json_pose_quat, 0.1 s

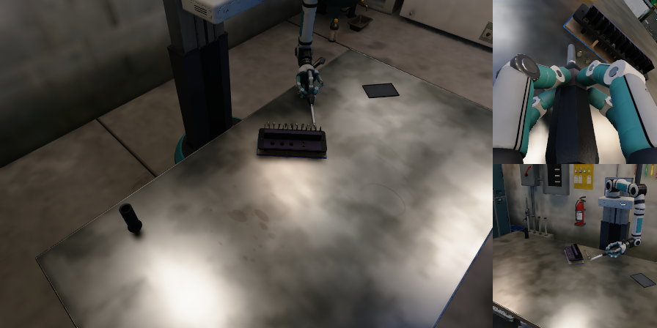R 490 136 60, 68 -68 -26, -73 -62 -29, 27, tips 0 -20 143, 17 -6 144, 10 17 143, -15 18 144, -23 -7 144. Base. Camera 1103 -917 973, -45 47 -76, 73 69 -1
{"arm": {"position": [0.490, 0.136, 0.060], "rotation": [0.143, 0.678, -0.413, 0.591], "gripper": 0.027, "thumb": [0.000, -0.020, 0.143], "index": [0.017, -0.006, 0.144], "middle": [0.010, 0.017, 0.143], "ring": [-0.015, 0.018, 0.144], "little": [-0.023, -0.007, 0.144]}, "base": [0.000, 0.000, 0.000]}

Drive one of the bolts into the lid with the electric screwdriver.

{"arm": {"position": [0.498, 0.127, 0.061], "rotation": [0.143, 0.678, -0.413, 0.592], "gripper": 0.012, "thumb": [-0.003, 0.000, 0.129], "index": [0.002, 0.005, 0.135], "middle": [-0.008, -0.004, 0.124], "ring": [0.003, -0.021, 0.107], "little": [0.016, 0.009, 0.109]}}
